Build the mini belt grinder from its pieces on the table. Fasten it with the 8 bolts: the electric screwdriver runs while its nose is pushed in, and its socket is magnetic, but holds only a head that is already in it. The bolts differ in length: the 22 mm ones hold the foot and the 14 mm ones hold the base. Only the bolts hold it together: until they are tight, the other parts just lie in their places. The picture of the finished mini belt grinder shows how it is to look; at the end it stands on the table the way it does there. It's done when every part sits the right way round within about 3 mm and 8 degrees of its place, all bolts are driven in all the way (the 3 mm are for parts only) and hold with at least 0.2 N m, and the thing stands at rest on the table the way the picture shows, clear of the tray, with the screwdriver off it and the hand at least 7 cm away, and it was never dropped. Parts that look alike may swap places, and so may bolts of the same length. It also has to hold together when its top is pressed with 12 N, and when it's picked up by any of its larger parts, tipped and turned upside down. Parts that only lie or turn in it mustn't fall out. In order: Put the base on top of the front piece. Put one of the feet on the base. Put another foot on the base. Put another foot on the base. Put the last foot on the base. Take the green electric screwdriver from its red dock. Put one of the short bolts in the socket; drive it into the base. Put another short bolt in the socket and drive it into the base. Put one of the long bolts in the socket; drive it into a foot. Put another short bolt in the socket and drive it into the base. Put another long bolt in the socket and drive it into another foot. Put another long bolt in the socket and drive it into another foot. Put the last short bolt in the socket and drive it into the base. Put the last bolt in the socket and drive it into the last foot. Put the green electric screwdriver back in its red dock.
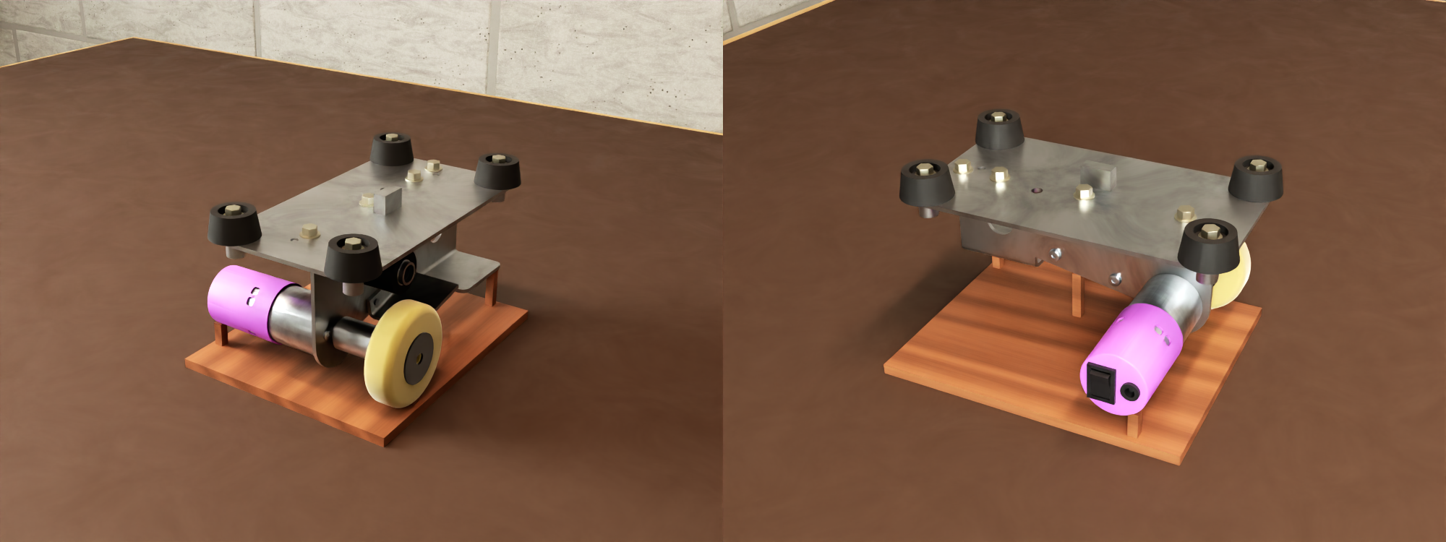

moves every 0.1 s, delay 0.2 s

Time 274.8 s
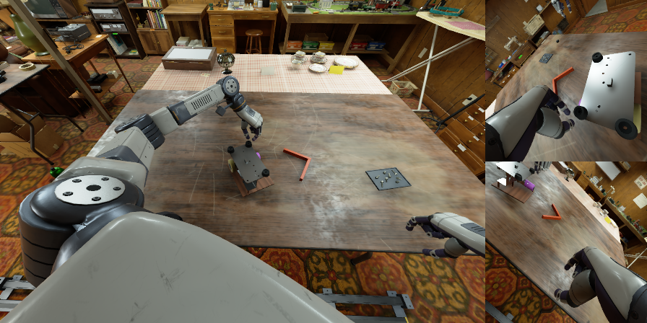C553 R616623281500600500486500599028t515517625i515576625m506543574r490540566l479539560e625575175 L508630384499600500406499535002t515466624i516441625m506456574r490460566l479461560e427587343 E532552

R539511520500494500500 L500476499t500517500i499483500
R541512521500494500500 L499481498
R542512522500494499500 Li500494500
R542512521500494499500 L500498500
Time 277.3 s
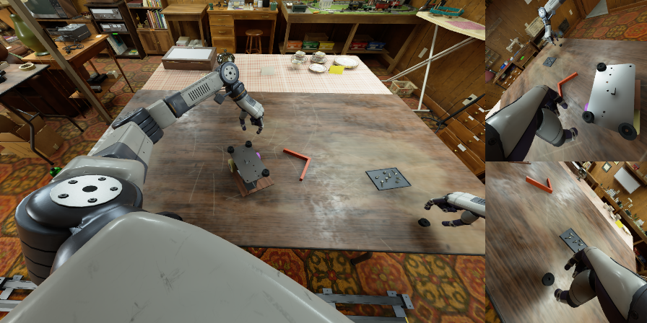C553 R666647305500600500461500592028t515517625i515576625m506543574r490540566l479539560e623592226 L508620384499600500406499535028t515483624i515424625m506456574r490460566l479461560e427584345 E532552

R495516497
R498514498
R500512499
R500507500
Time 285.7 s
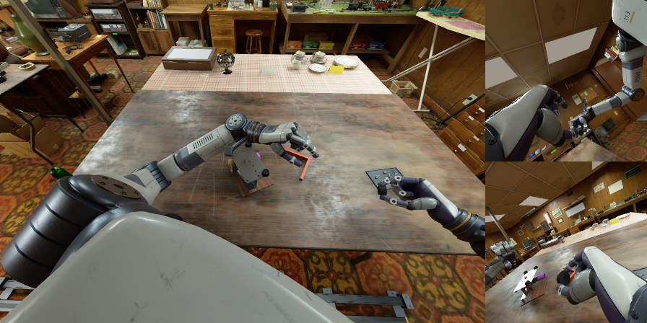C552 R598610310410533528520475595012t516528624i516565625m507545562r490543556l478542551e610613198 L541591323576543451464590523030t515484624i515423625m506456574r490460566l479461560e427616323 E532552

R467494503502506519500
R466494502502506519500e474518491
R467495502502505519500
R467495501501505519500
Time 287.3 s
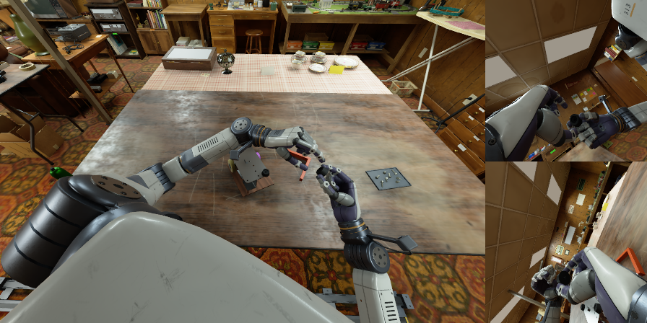C553 R553597316424458549554500584012t516528624i516565625m507545562r490543556l478542551e569636193 L545593321576543451464590523030t515484624i515423625m506456574r490460566l479461560e430617322 E532552

R500500500
hold
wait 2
L502502498
L504504496
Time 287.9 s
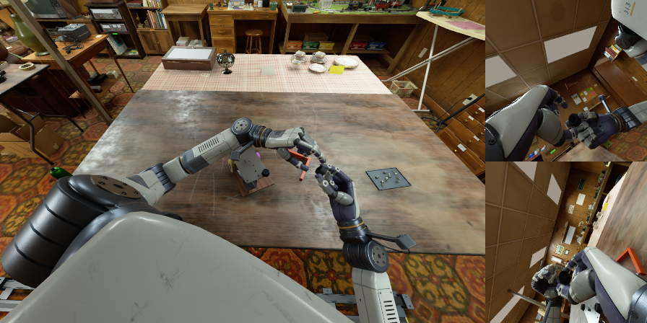C553 R553597317423458549554500584012t516528624i516565625m507545562r490543556l478542551e569636193 L545593321576543451464590523030t515484624i515423625m506456574r490460566l479461560e431618322 E532552

L507506495
L508506495
L507504495e504501499
Rt501514496e502499499 L506503496
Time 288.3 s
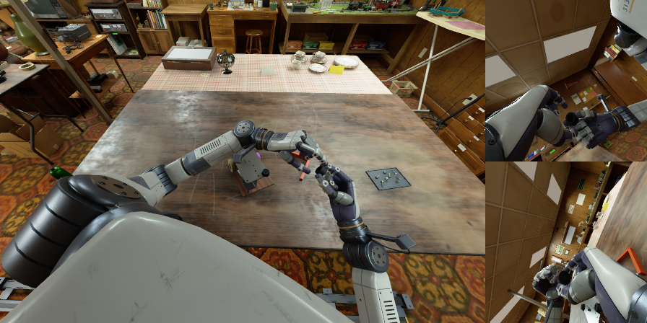C553 R553597317423458549554500584012t516528624i516565625m507545562r490543556l478542551e569636193 L547595319576543451464590523030t515484624i515423625m506456574r490460566l479461560e432619321 E532552

L504502498
L502502499
hold
Lt500499500i500501500
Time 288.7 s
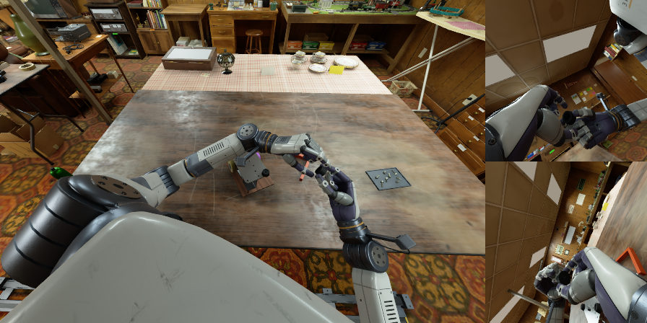C553 R553597317423458549554500584012t515528624i516565625m507545562r490543556l478542551e570636193 L549596318576543451464590523030t515484624i515423625m506456574r490460566l479461560e434619321 E532552

Lt501495500i501504500l500500499
Lt501490499i501509499m500500497r500500497l500500498
Lt501487498i501511498l501500497
Lt501489498i501511498m500500497r500500497
Lt499504501i499496501m500500502r500500502l500500502
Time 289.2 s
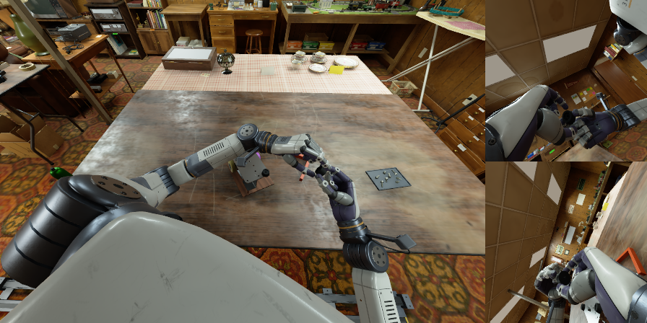C553 R553597317423458549554500584012t515528624i516565625m507545562r490543556l478542551e570636193 L549596318576543451464590523020t515478624i516429625m506456572r490460564l479461558e434619321 E532552

Lt499505502m500500503
Lt499502501i499500501l499500502
Lt500493499i500508499m500500499r500499498l500499498
Lt501488497i501513497m500500497r500500497l501500497
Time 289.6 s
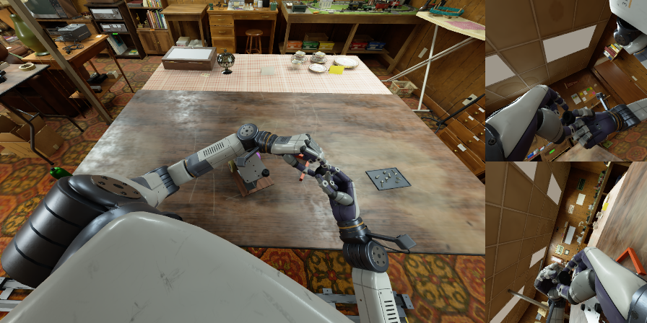C553 R553597317423458549554500584012t515528624i516565625m507545562r490543556l478542551e570636193 L549596318576543451464590523020t515477625i515428625m506456573r490460565l479461559e434619321 E532552

Lt501489497i501511497l501500497
Li501510498m500500497r500500497l500500498
Rt502514496 Lm500500497r500500497l500500498
Lm500500497l500500498
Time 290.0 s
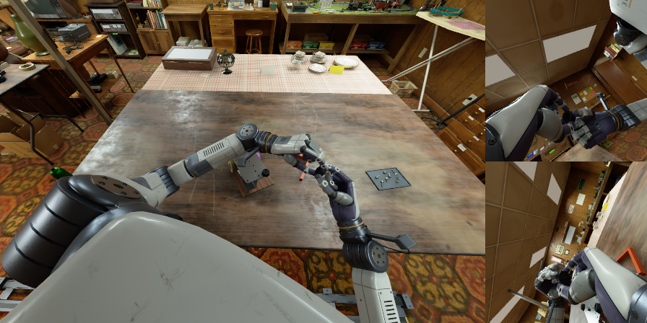C553 R552597317423458549554500584012t515528624i516565625m507545562r490543556l478542551e570636193 L549596318576543451464590523011t515471623i515434624m506456571r490460563l480461556e434619321 E532552

Lm500500497r500500497l500499498
Lm500500497l500499498
Lm500500497r500499497l500499498
Lm500500497l500499498
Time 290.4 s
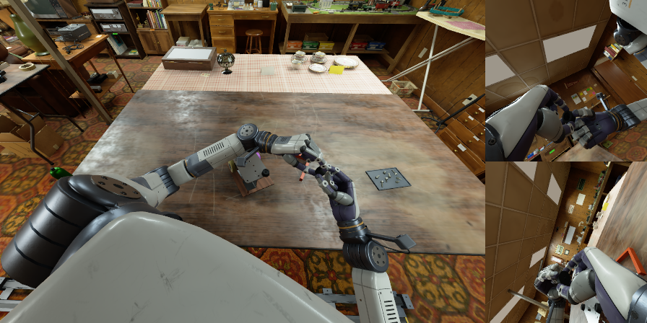C553 R553597317423458549554500584012t515528624i516565625m507545562r490543556l478542551e570636193 L549596318576543451464590523011t515471623i515434625m506456567r490460559l479460554e434619321 E532552

Lm500499498
Lm500499498r499499499l500499499
Ll500499499
Lr499499499
Lr500499499
hold
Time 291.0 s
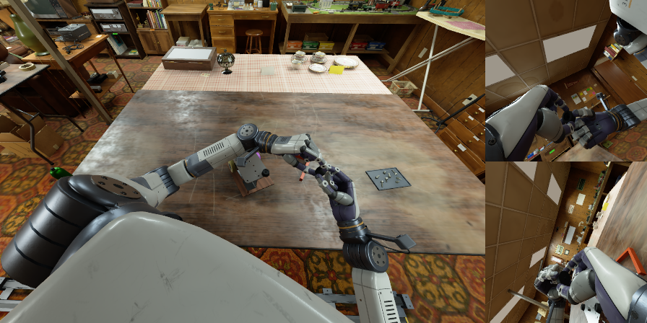C553 R553597317423458549554500584012t515528624i516565625m507545562r490543556l478542551e570636193 L549596318576543451464590523012t515471623i515434625m506455563r490458556l478458551e434619321 E532552

hold
Lr500499500
hold
Rt503514496 Lt500493499
hold
Rt502509498i501490498
Rt500502500i500498500
Rt499498500i500501500
Rt499496500i500503500 Lt500492498
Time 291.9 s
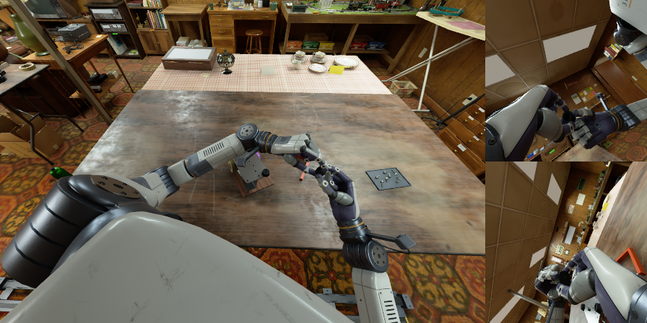C553 R553597317423458549554500584012t516528624i516565625m507545562r490543556l478542551e570636193 L549596318576543451464590523012t515471624i515434625m506455563r490457556l478458551e434619321 E532552

Rt500496500i500504500 Lt500490498i502511497
hold
Rt500497500m500499502r500499502l500499502
Ri500502500m500499507r500499504
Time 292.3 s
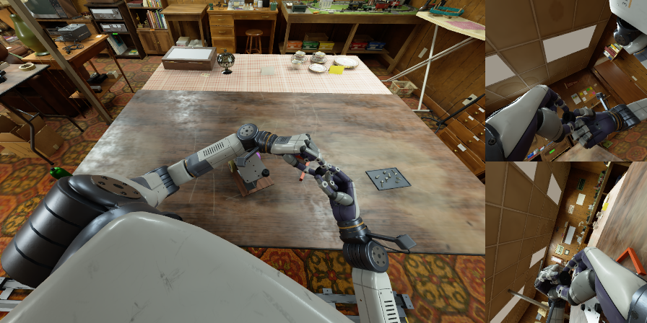C553 R553597317423458549554500584017t515524624i516569625m507545562r490543556l478542551e570636193 L549596318576543451464590523012t515471624i515434625m506455563r490457556l478458551e434619321 E532552

Rt500498500i500502500m500499508l500498505
Rm500499507r500499506l500499503 Lt501490497
R501501499t500496500i499505500m500500505
R504502497r500500503l500500502
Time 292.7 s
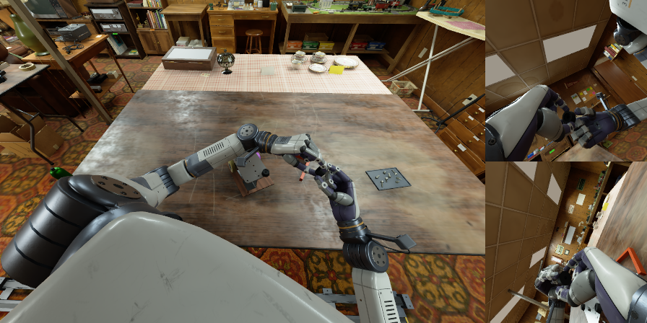C553 R553597317423458549554500584021t515522624i515572625m507544568r490542559l478540554e570636193 L549596318576543451464590523012t514471624i516434625m506455563r490457556l478458551e434619321 E532552

R507504495i500503500m499500502r500500502
R511506493r500500502 L498498501
R515508491m500500501l501500502 L495498503t502490498
R517509489m500500501 L492501505502499503500
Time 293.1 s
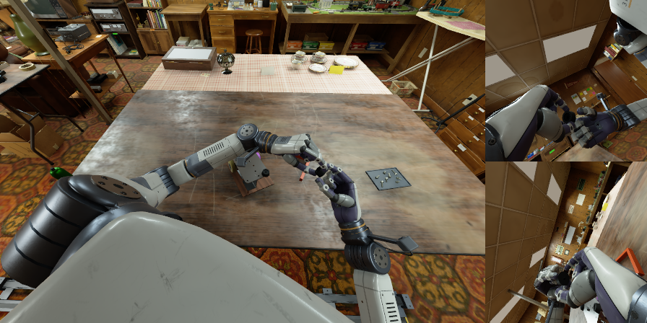C553 R554598316423458549554500584026t514518624i515576625m507544573r490541564l478540557e569636192 L549596318576543451464590523011t514471624i516434625m506455563r490457556l478458551e434619321 E532552

R519510488500500499500r500499501 L489505505503498507500
R525512485500499497500l500500501 L485508506505498511500
R528513484499498494500 L482511507507498513500
R526510485497497488500 L480512510508498515500
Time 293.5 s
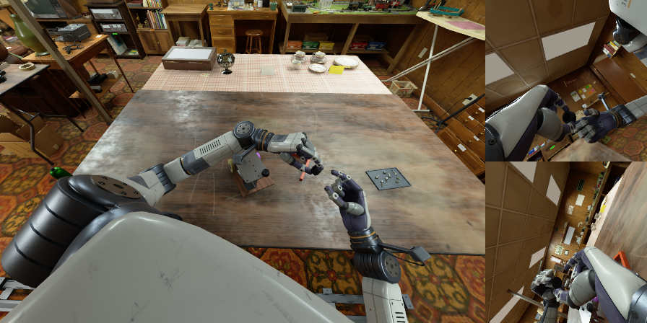C553 R561602311423459549554500584027t514518624i515576625m506543574r490541565l479540559e568635188 L546597320575547453459588524012t515471624i516434625m506455563r490457556l478458551e430617322 E532552

R522505489496497483500e539483488 L479512510508497516500
R519503492496496481500 L478512510508497517500
R516504492496496482500 L479513508508497517500
R516503492496496482500 L479513509508497517500e480468510
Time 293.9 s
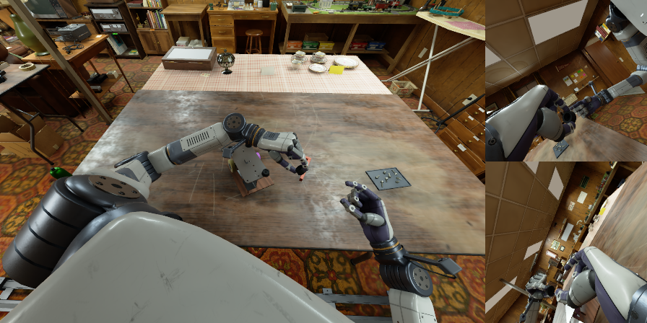C553 R571606305416473547550495586027t514518624i515576625m506543574r490540566l478540559e578630183 L538602323565566462442575531012t515471624i516434625m506455563r490457556l478458551e420607327 E532552

R515503492496496481500 L479514509508497517500
R516503492496495481500 L479516509509497517500
R516503492496495481500 L480517509509497517500
R516503492496496481500 L480516509508497517500
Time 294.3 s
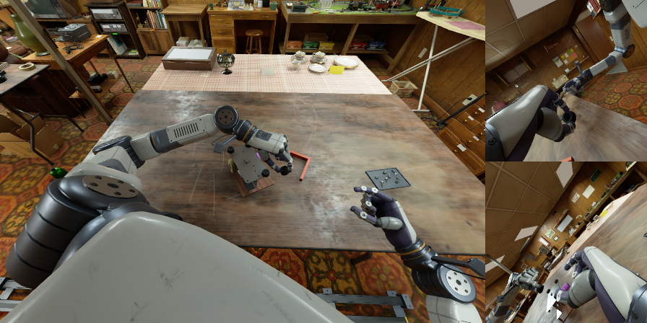C553 R577609302410499543543488589027t514518624i515576625m506543574r490540566l478540559e592622180 L529609328548584473424555536012t515471624i516434625m506455563r490457556l478458551e411595331 E532552

R515503492496496481500 L479515509508497517500
R514503492496496481500 L479514508508498516500
R514502493496496481500e525474497 L480515508508498515500
R514502493496496481500 L480516509507498514500
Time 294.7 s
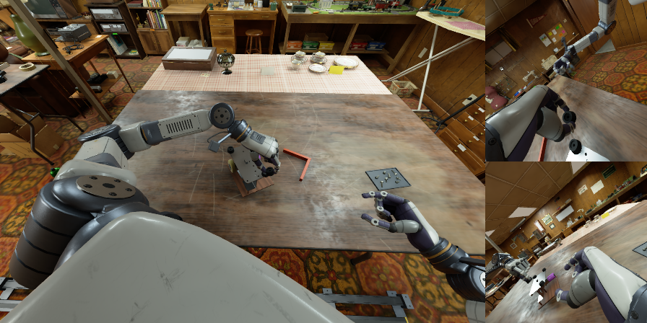C553 R583611298411525537533483593027t514518624i515576625m506543574r490540566l478540559e602613178 L519616332527595486413531537011t515471624i516434625m506455563r490457556l478458551e408587333 E532552

R515502493496496481500 L482518508506498512500
R514503492496495481500 L484518507505498509500
R514504491495495482500 L487517506503499507500
R514503491496496482500 L491514505502499505500i501510498
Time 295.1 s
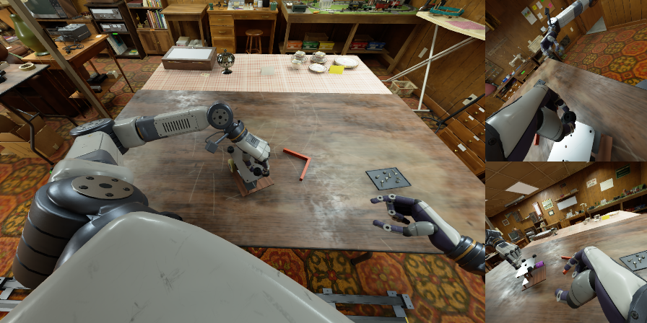C553 R590613295419551530523481595027t514518624i515576625m506543574r490540566l478540559e611603177 L510622336508600496407509537011t515471624i516434625m506455563r490457556l478458551e406583334 E532552

R514503492496496481500 L494510504502499504500
R513504492496496481500 L497506501
R513504492496496481500
R513504492496496481500
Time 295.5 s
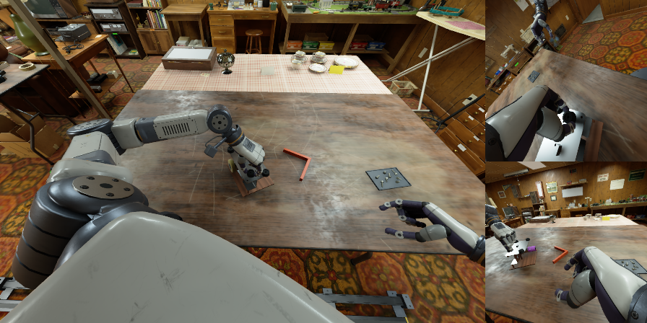C553 R596615291434572521512482598027t514518624i515576625m506543574r490540566l478540559e617594176 L506629338500600500406501535011t515471624i516434625m506455563r490457556l478458551e405583333 E532552

R513504492496496481500
R513505492496496482500
R513505492495496481500
R512504492495496482500 Lt500490497
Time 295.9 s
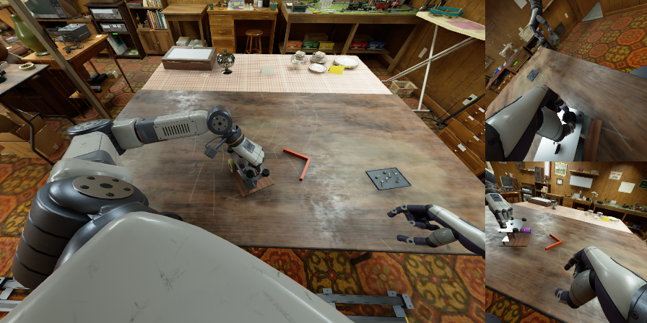C553 R602618287455588513502486599027t514518624i515576625m506543574r490540566l478540559e620586175 L506629338500600500406500535011t515471624i515434625m506455563r490457556l478458551e405583333 E532552

R512504493496496482500
R511505493497496484500
R509505494497497486500
R507503495497497488500
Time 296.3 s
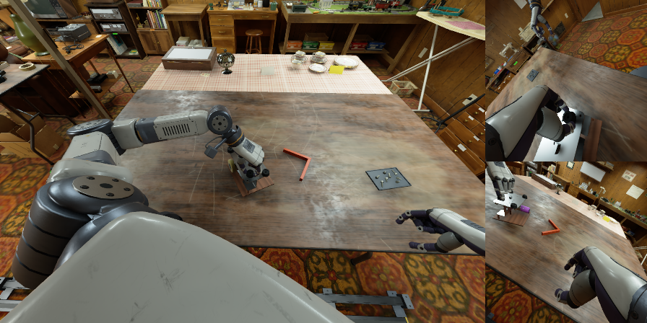C553 R608620284478597505493493600027t514518624i515576625m506543574r490540566l478540559e622582175 L506629338500600500406500535011t515471624i515434625m506455563r490457556l478458551e405583333 E532552

R506502496498498490500
R505502497498498493500 Lt501490497
R503502498499499495500
R502501499
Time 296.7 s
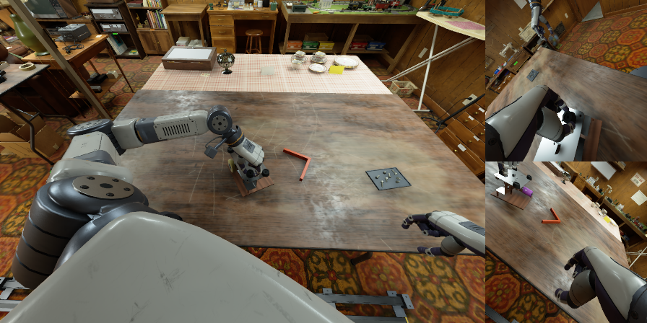C553 R612622281496600501489498599027t514518624i515576625m506543574r490540566l478540559e623580175 L506629338500600500406500535011t515471624i515434625m506455563r490457556l478458551e405583333 E532552

R500500499500500499500
hold
R500500500
hold
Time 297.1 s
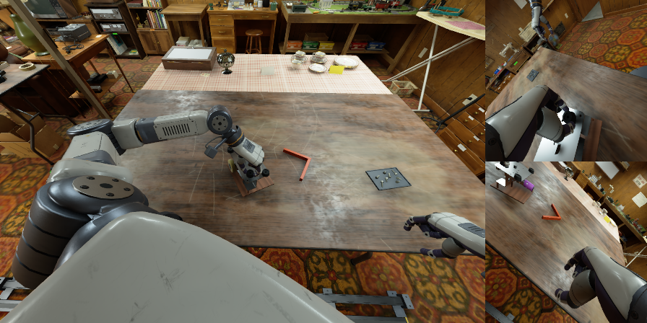C553 R613622281500600500488500599027t514518624i515576625m506543574r490540566l478540559e623579175 L506629338500600500406500535011t515471624i515434625m506455563r490457556l478458551e405583333 E532552

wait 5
Li501511497
hold
hold
Lt502490498
hold
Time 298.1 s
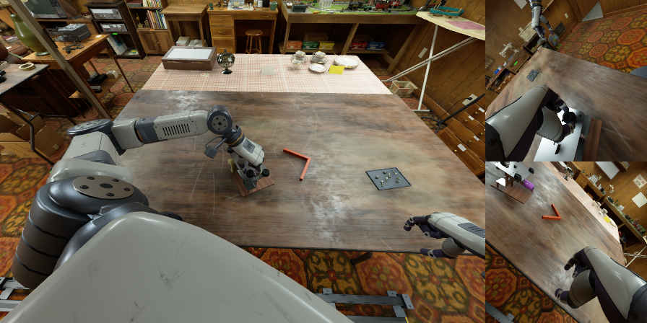C553 R613622281500600500488500599027t514518624i515576625m506543574r490540566l478540559e623579175 L506629338500600500406500535011t515471624i515434625m506455563r490457556l478458551e405583333 E532552

hold
Lt501490497
Lt500490497
hold
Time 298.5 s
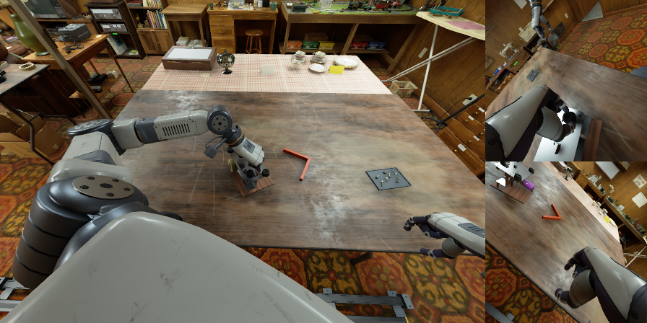C553 R613622281500600500488500599027t514518624i515576625m506543574r490540566l478540559e623579175 L506629338500600500406500535011t516471624i515434625m506455563r490457556l478458551e405583333 E532552

L498499498
L496499495
L495500493
L495502492
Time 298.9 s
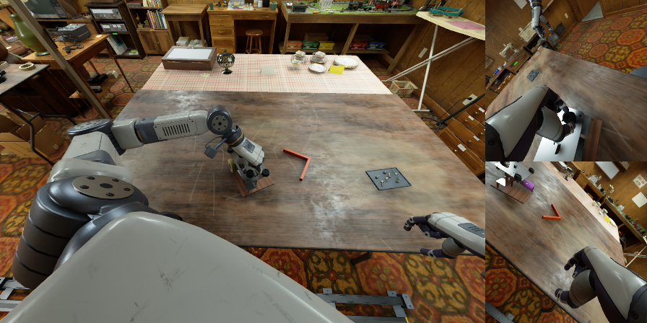C553 R613622281500600500488500599027t514518624i515576625m506543574r490540566l478540559e623579175 L506629338500600500406500535011t515471624i515434625m506455563r490457556l478458551e405583333 E532552

L495503492
L496503494
L498503496
L499503498
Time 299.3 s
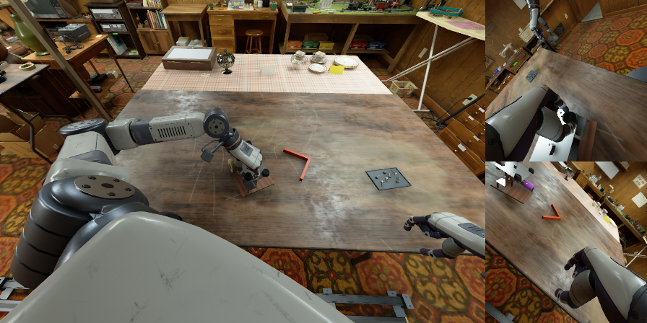C553 R613622281500600500488500599027t514518624i515576625m506543574r490540566l478540559e623579175 L504629335500600500406500535011t515471624i515434625m506455563r490457556l478458551e402582331 E532552

L500503500
L500503500
L500502500
L500501500
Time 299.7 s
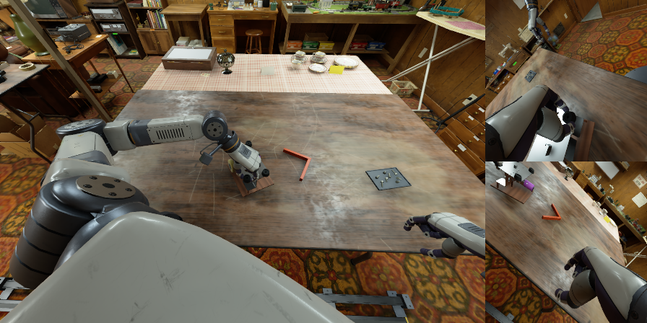C553 R613622281500600500488500599027t514518624i515576625m506543574r490540566l478540559e623579175 L503631334500600500406500535011t515471624i515434625m506455563r490457556l478458551e401581331 E532552

Lt500495499i501505499
Lt500499500i500501500
Lt500502500i500498500
Lt500502500i500498500
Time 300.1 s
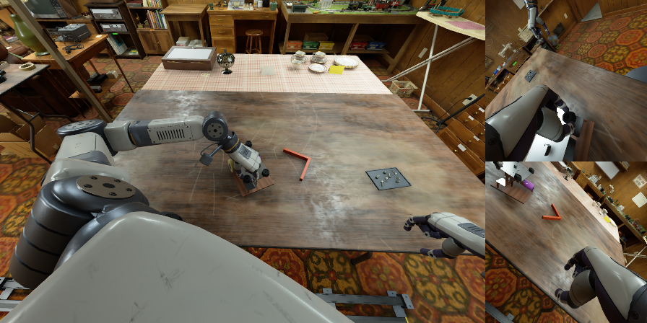C553 R613622281500600500488500599027t514518624i515576625m506543574r490540566l478540559e623579175 L503631334500600500406500535011t515471624i515434625m506455563r490457556l478458551e401582331 E532552

hold
hold
Lt500504500i500497500m500501504r500501503l500501503
Lm500502507r500503506l500502505
